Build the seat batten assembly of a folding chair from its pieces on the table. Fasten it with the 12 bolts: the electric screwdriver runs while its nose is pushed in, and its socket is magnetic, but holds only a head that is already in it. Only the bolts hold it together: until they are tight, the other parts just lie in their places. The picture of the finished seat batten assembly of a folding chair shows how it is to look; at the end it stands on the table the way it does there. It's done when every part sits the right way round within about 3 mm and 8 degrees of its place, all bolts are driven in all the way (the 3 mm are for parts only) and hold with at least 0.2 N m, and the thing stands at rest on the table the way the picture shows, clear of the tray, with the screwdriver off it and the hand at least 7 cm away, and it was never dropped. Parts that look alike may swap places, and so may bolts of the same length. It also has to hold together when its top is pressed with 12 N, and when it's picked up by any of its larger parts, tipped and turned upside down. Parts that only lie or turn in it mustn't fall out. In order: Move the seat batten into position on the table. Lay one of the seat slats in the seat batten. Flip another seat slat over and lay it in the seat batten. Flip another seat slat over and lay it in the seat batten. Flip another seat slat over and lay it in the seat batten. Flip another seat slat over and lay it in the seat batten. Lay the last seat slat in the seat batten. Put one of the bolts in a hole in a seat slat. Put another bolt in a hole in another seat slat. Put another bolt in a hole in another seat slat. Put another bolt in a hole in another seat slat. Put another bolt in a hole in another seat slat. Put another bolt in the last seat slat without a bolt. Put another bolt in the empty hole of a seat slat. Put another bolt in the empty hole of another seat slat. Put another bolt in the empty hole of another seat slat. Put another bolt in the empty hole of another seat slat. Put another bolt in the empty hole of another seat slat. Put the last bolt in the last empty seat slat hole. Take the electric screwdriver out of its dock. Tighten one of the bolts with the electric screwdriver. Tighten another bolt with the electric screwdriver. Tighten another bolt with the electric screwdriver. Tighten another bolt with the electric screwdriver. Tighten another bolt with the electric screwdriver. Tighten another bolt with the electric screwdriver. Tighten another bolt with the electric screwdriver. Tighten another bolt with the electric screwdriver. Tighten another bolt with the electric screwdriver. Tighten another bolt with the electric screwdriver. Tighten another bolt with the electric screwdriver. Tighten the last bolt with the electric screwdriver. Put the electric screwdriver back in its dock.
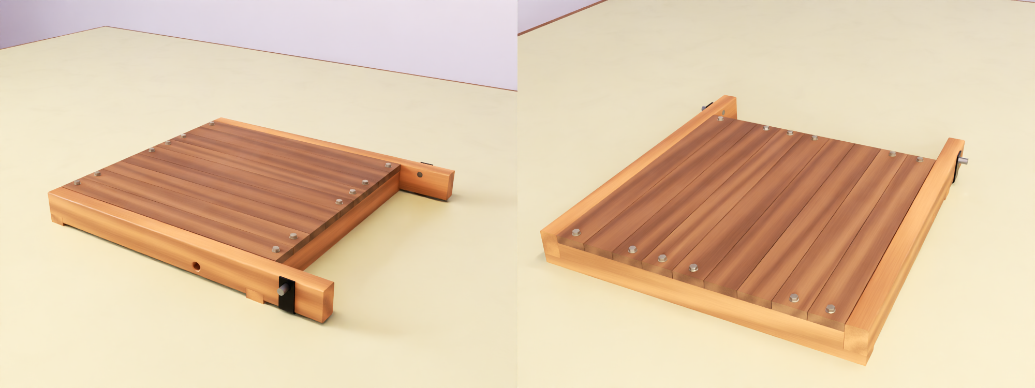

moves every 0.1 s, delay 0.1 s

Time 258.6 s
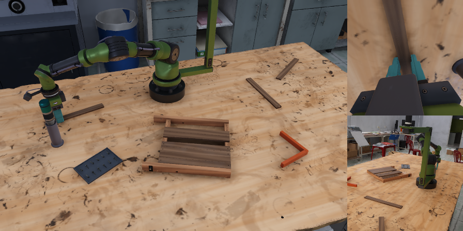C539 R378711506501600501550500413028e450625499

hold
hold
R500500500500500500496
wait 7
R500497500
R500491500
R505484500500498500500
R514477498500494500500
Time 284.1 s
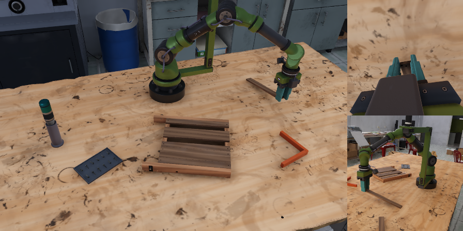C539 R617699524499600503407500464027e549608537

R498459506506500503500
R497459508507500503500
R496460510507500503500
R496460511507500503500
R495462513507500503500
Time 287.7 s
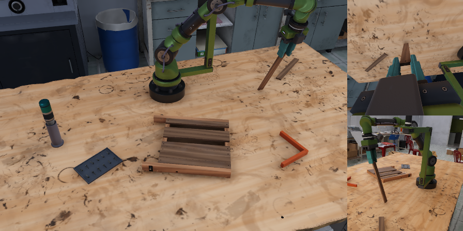C539 R612652536492598520406500465027e540599540

R498493468484500494500
R498495462484500494500
R498496462484500493500
R498496462484500493500
R498497467485500495500
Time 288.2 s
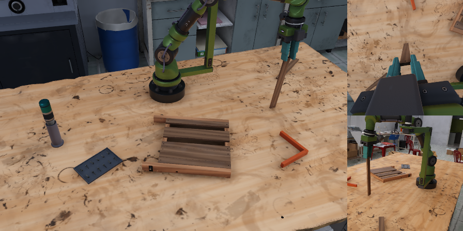C539 R610648517505599487406500465027e533593543

R499502476488500496500
R498508488491500497500
R496510502495500498500
R494511516
R490510527502500500500
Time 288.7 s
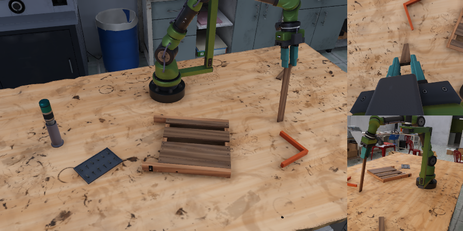C539 R609650510511595470406500465027e528590545

R487513533503500502500
R486515535504500502500
R486517535505500502500
R487519534506500502500
R488521533507500503500
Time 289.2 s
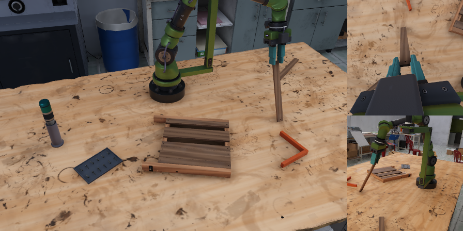C539 R602658528509597476406500465027e522586549

R488523531507500503500
R489526530507500502500
R489528527506500502500
R490530524506500503500
R493533519507500503500
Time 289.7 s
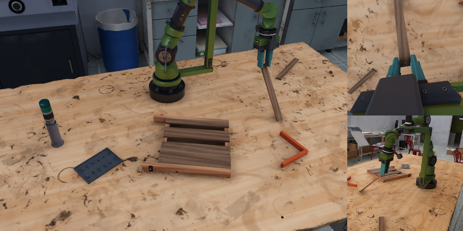C539 R596671544504599487406500465027e521586551

R495536513507500503500
R497538506507500502500
R499538502506500502500
R500538501
R500538500502500500500
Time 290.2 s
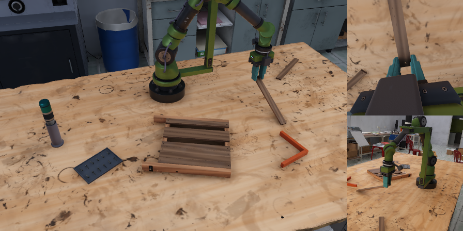C539 R594691549500600499406499465027e529590549

R500537499501500500500
R500533499
R500527500
R500520500
R500513501
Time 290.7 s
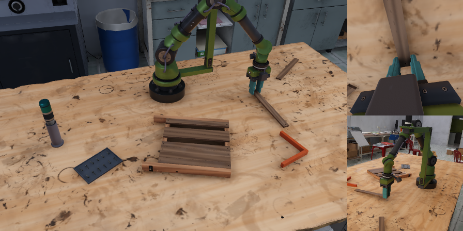C539 R594709549499600499406499465027e539596547

R500507501
R500503500
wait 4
R500500500500500500518
hold
hold
